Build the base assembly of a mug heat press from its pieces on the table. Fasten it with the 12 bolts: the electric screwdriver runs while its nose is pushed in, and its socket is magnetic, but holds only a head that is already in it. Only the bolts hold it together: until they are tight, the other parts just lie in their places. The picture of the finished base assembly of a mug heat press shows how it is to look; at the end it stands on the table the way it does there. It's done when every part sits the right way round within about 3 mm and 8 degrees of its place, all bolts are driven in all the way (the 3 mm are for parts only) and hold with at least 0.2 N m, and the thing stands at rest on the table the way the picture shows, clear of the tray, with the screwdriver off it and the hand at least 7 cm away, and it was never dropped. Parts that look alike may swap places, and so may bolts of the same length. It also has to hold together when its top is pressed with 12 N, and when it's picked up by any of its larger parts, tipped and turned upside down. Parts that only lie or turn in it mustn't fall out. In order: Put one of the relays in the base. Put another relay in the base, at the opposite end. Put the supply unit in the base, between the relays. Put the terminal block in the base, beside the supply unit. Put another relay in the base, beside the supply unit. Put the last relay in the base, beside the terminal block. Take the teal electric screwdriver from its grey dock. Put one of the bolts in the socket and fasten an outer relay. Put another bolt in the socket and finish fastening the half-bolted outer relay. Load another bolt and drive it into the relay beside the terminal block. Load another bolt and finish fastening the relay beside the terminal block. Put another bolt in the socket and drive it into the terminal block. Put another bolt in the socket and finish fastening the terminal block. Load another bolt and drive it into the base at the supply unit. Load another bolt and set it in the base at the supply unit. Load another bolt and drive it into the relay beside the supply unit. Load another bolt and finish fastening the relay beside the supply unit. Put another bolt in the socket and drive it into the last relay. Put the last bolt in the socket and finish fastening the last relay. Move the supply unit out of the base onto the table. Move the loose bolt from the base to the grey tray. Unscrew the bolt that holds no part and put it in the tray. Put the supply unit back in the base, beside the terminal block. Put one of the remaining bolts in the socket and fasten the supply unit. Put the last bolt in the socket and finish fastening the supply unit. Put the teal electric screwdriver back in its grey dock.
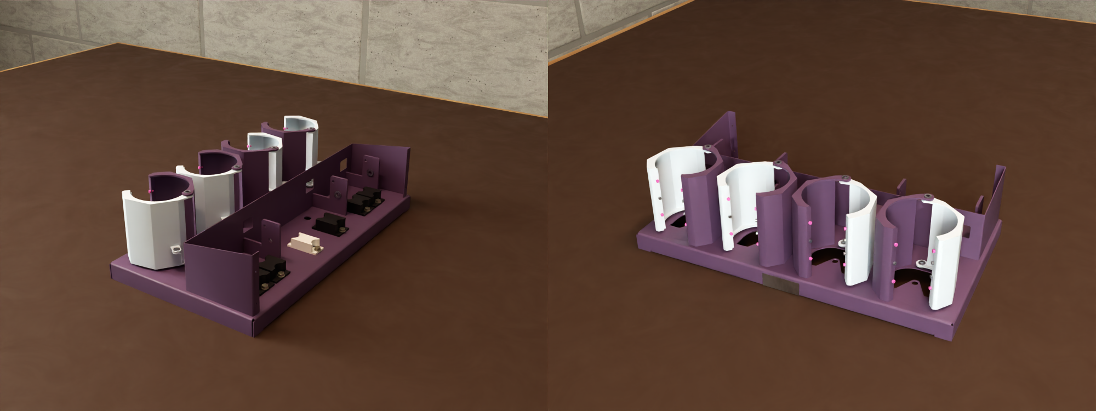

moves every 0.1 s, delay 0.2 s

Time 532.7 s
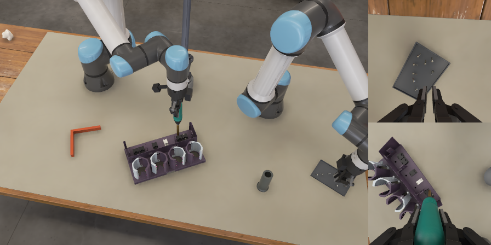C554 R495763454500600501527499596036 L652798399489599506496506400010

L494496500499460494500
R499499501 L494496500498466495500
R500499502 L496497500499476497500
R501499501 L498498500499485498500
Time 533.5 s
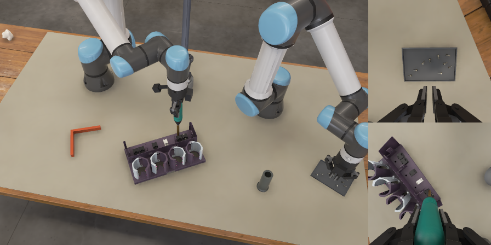C554 R495763454499600501527499596036 L648795399501600500578499437010

R498499500
R499499502
R501499501
R502499500
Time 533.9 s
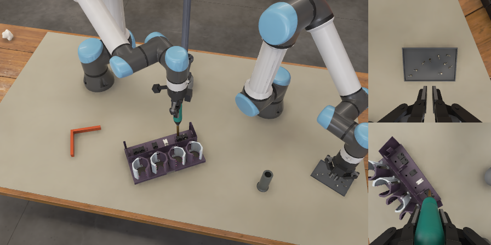C554 R495763453500600501527499596036 L648795399500600500578500437010

hold
R500499499
R500500499
R500500500
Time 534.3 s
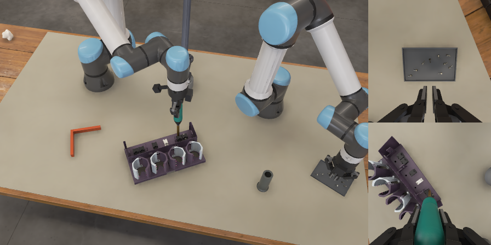C554 R495763454499600501527499596036 L648795399500600500578500437010

hold
hold
hold
hold
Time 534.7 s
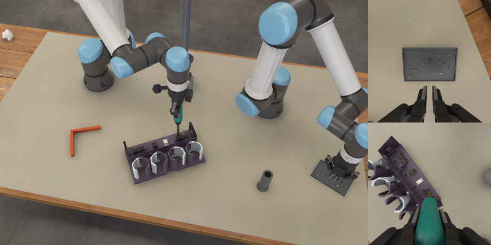C554 R495764453499600501527499596036 L648795399500600500578500437010

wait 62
R500500500 L501500500500505501500
L502501500501515502500
R500501500 L504502500501527504500
R500502500 L506503500501537506500
R500503500 L507503499501544507500
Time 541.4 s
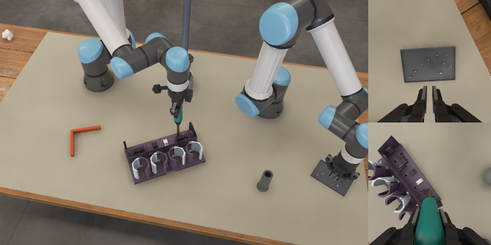C554 R495764453499600501527499596036 L648795399499600500571501429010

R500504500 L506502499500546507500
R500504499 L506503499499545508500
L507503499498544509500
R500503500 L507508500497540509500
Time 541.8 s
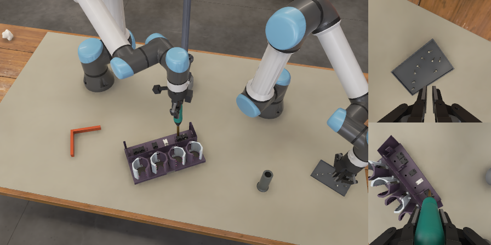C554 R495765453499600501527499596036 L651797399491599505516506401010

R500503501 L505515500497532507500
L503520500498521504500
R499503501 L501518500499509502500
L500512500
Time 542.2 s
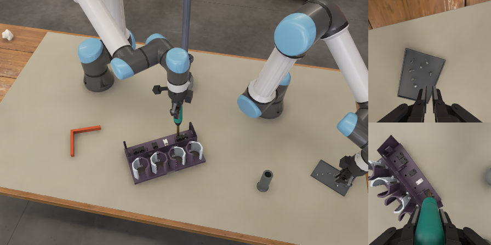C554 R495765453499600501527499596036 L654800399483598509458501409010

R499503500 L500506500500500500500
R500503499 L500501500
R501504499
hold
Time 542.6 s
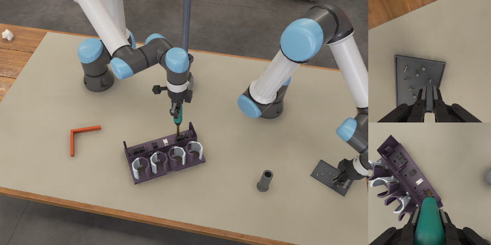C554 R495765453500600501527499596036 L654806399482598510450500413010

R500503501
hold
hold
hold
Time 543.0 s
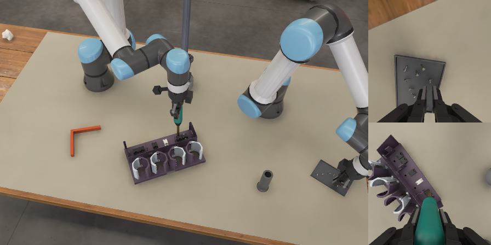C554 R495765453499600501527499596036 L654806399482598510450500413010

hold
R500503500
hold
R500504500
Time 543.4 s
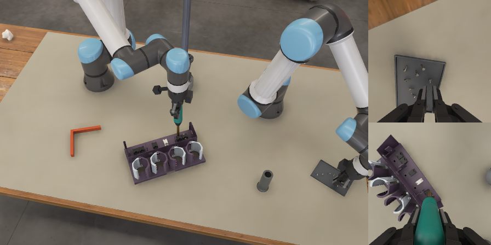C554 R495765453499600501527499596036 L654806399482598510450500413010

hold
hold
hold
hold
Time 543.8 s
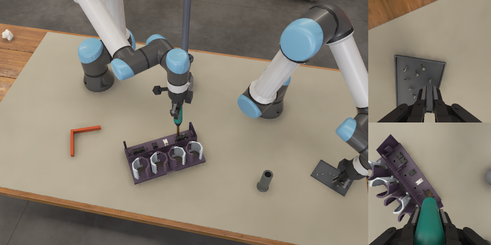C554 R495766453499600501527499596036 L654806399482598510450500413010

hold
hold
hold
R500503501
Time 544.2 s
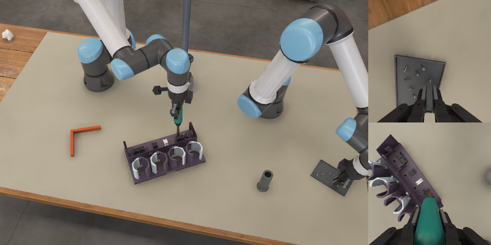C554 R495766453499600501527499596036 L654806399482598510450500413010

hold
R500503500
R500503500500500499500
hold
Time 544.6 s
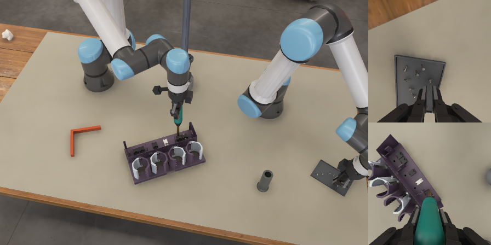C554 R495766453499600501527499596036 L654806399482598510450500413010

hold
R500503500
hold
hold
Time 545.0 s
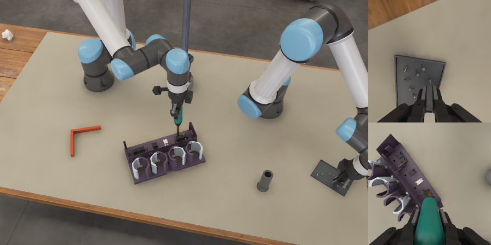C554 R495766453499600501527499596036 L654806399482598510450500413010

hold
hold
hold
hold
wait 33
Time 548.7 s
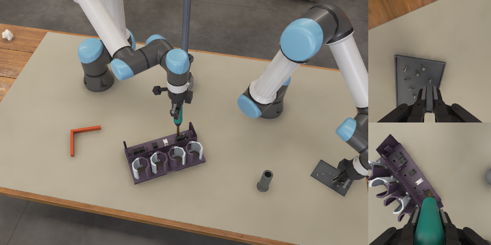C554 R495766453499600501527499596036 L654806399482598510450500413010

hold
hold
hold
hold
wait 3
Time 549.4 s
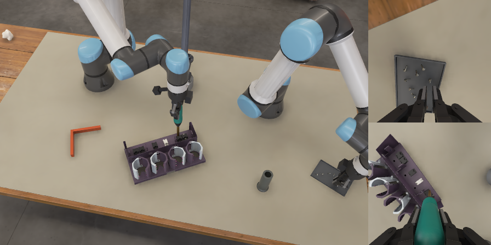C554 R495766453499600501527499596036 L654806399482598510450500413010

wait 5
R500499500 L500502500
R500494501 L500505499500501500500
R500484501 L500506499
R500471500 L500505500
R502458498 L500504500
R504450498 L501503500
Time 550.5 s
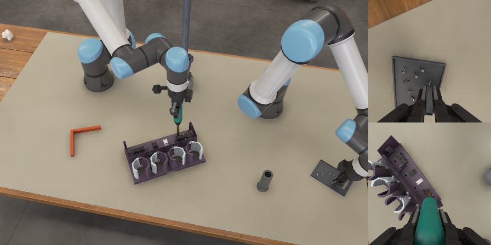C554 R495763454500600501527499596036 L654808399482598510450500414010

R515452495 L501502500
R530461489 L500502500
R541472485
R545477483
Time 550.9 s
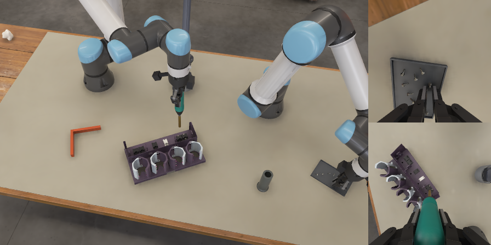C554 R498743452500600500527500596036 L654809399482598510450500414010

R548480482 L500501500
R549480481 L500501500
R548480481
R547481482
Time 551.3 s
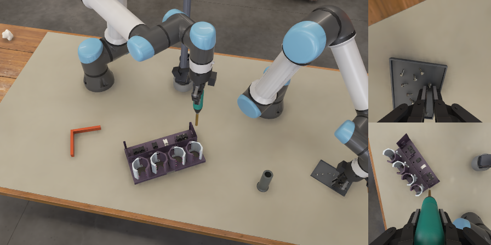C554 R517733445499600501527499596036 L654809399483598510450500414010

R542489484
R534500487
R521509491
R508512496
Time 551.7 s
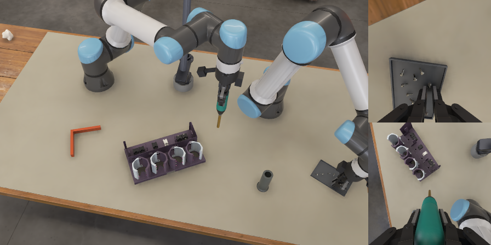C554 R537726438499600501527499596036 L654809399482598510450500414010

R501508500
R500503500
hold
hold
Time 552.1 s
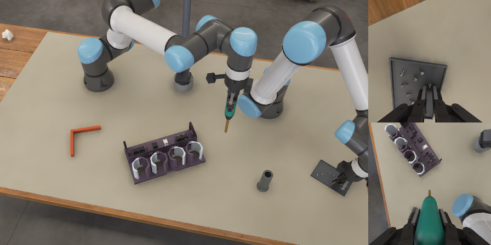C554 R543730435500600501527499596036 L654809399482598510450500414010

hold
hold
hold
hold
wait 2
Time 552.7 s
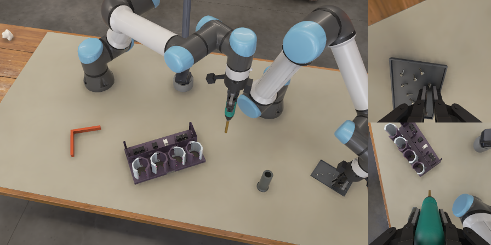C554 R543730435500600501527499596036 L654809399482598510450500414010

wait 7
L500500500
L500498500
hold
hold
hold
L500501500
hold
L500501500
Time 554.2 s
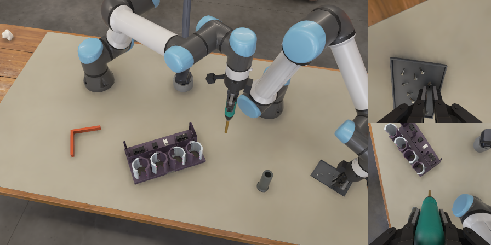C554 R543730435500600501527499596036 L654809399482598510450500414010

hold
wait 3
L500500500500500500490
hold
hold
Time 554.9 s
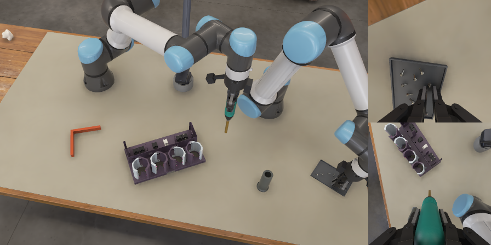C554 R543730435500600501527499596036 L654809399482598510450500414010

hold
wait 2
L500500500500500500506
hold
L500501500
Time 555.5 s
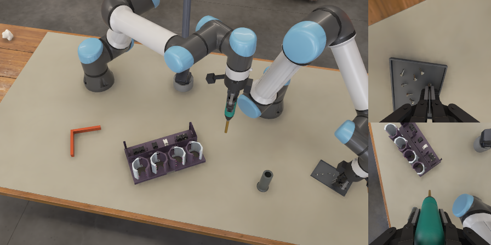C554 R543730435500600501527499596036 L654809399482598510450500414002

L500502500
hold
L500502500
hold
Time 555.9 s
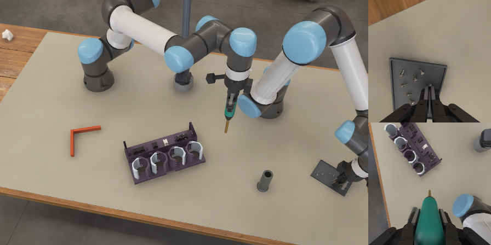C554 R543730435500600501527499596036 L654809399482598510450500414002

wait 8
L500497500500500500490
L500487500
L496477501501496501500
L487472504504488504500
L476475508507478507500
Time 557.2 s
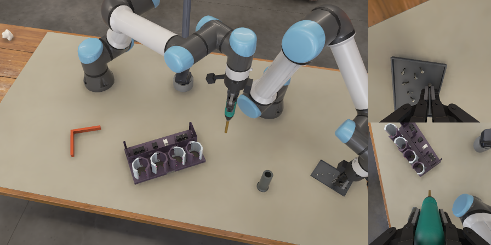C554 R543730435500600501527499596036 L654807399483598510450500414002

L465484512512468509500
L458491514516462511500
L456493515518461511500
L456493515520462511500
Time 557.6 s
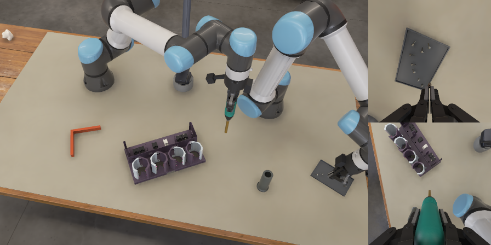C554 R543730435500600501527499596036 L644797402471595512479506402002

L455492515523463511500
L456492515525465511500
L456493515527466511500
L456494515529467510500
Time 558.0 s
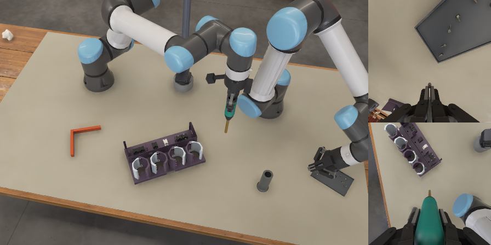C554 R543730435500600501527499596036 L625794408449585516531535412002

L456493514531470510500
L456493514533471510500
L457493515535473509500
L457492516536475509500
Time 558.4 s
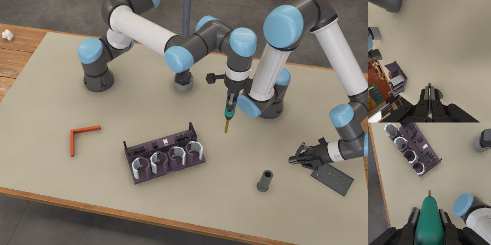C554 R543730435500600501527499596036 L606791415430569519558570458002

L457492515537477509500
L456492515539479509500
L456492515540481509500
L457492514541484509500
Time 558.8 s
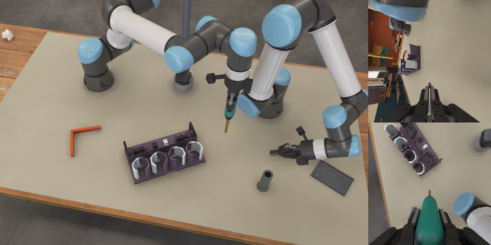C554 R543730435500600501527499596036 L588788421415549520553582521002

L457492515542486509500
L458493515542489508500
L461493514540492508500
L465493512536494507500
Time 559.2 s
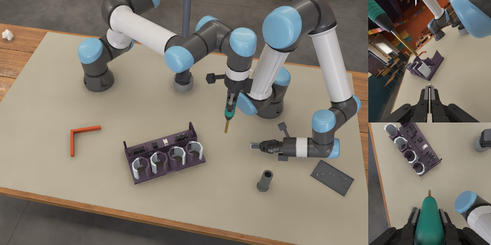C554 R543730435500600501527499596036 L569784428405525521532556576002

L472494509529496506500
L478496507520498504500
L484498505512499503500
L488499504506499502500
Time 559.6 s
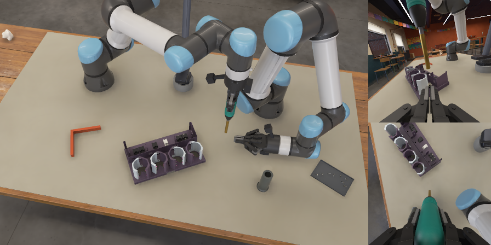C554 R543730435500600501527499596036 L553781433402505520520512597002

L490500502
L491501502501500500500
L492500502
L494499501
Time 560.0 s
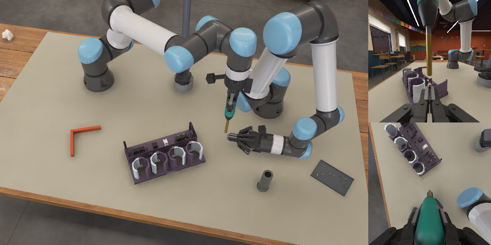C554 R543730435500600501527499596036 L547781435402500519519501598002

L497500500
hold
hold
hold
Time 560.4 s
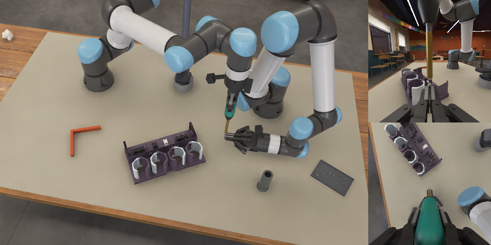C554 R543730435500600501527499596036 L545781435402500519519501598002

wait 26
R500501500
R499505500
R499505500
R500503500
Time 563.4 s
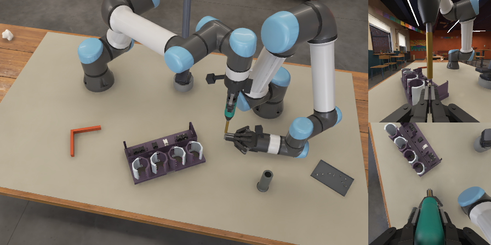C554 R543731435500600501527499596036 L545781435402500519519501598002

R500502500
hold
R501500500 L500499500
R501500500
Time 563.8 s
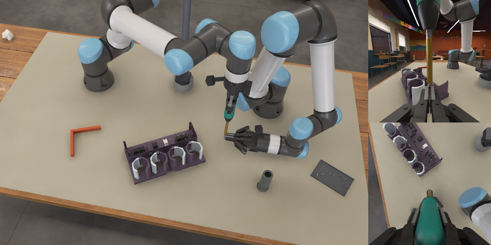C554 R542733435500600501527499596036 L545781435402500519519501598002

R501501500
R501501500
R502500500
R502500500
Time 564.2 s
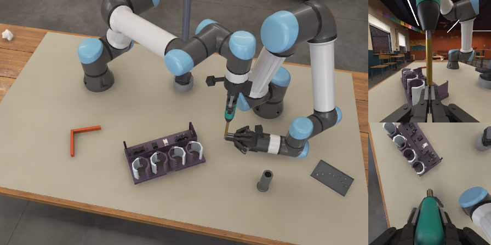C554 R543733435500600501527499596036 L545781435402500519519501598002

R501500500500500500500
R499500500
hold
hold
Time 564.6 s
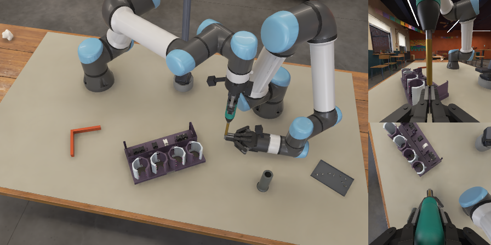C554 R543733435499600501527500596036 L545781435402500519519501598002

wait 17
R500499500
R500498500
R500497501 L500500500500500500508
R501497500 L500500500500500501500
R501496500 L500501500
R501498500
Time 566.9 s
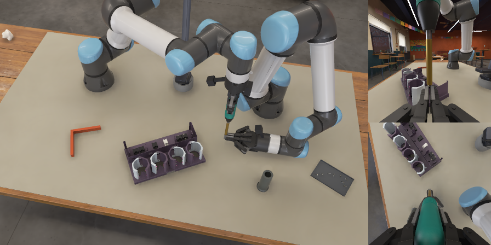C554 R543733435500600501527499596036 L545781435402500519519501598002

R502499500
R502502500
R501503500
R500503500
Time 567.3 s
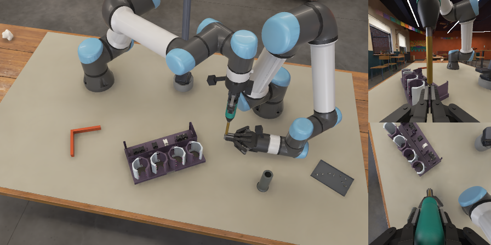C554 R544732435500600501527499596036 L545781435402499519519501598003

hold
R498499500
R497498500500501500500
R497499500500510500500
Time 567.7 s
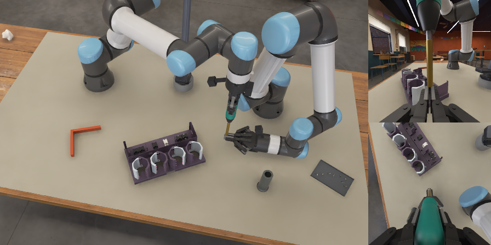C554 R544734435500600501527499596036 L545781435402499519519501598003

R498501500500520500500
R498501500500531500500
R499500500500540500500
R500500500500544501500
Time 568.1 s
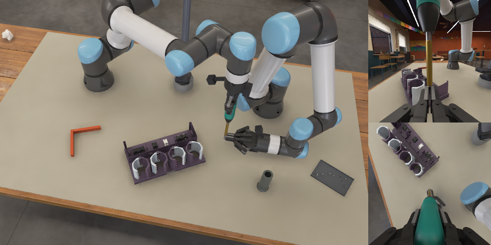C554 R543734435500600501541499591036 L545781435402499519519501598003

R501500500500543501500
R501500500500544500500
R500500501500542500500 L500499500
R499500501500529500500
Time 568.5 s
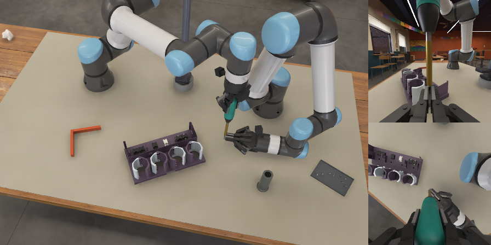C554 R543734435499600501587500549036 L545781435402500519519501598003

R499500500500513500500
R499500499500487500500
R499500499500464500500
R500500499500454500500
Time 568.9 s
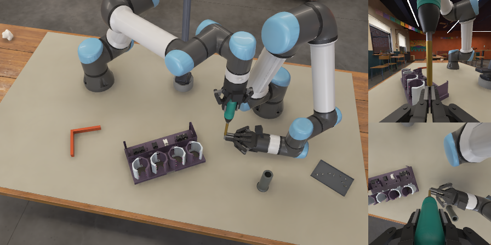C554 R543734435500600500600500508036 L545781435402499519519501598003

R501500500500453500500
R501500500500452500500
R501500501500454500500
R500500501500463500500
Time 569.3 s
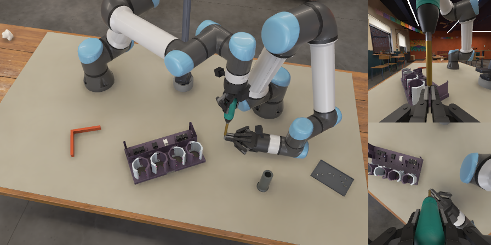C554 R543734435500600501577500564036 L545781435402500519519501598003

R500498501500474500500
R500494500500486500500
R500491500
R499488500
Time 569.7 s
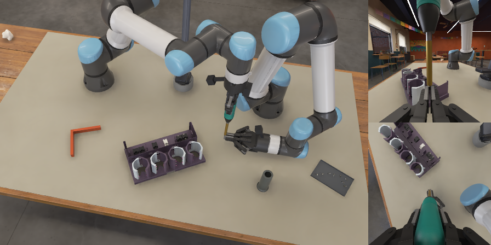C554 R543734435500600501530500595036 L545781435402499519519501598003

R499489500
R500493499
hold
R500499500
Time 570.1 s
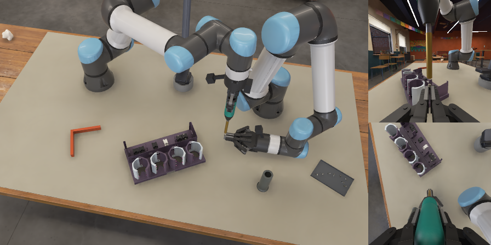C554 R542730435500600501527500596036 L545781435402499519519501598003

hold
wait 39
R500503501
R500508501
R500509501
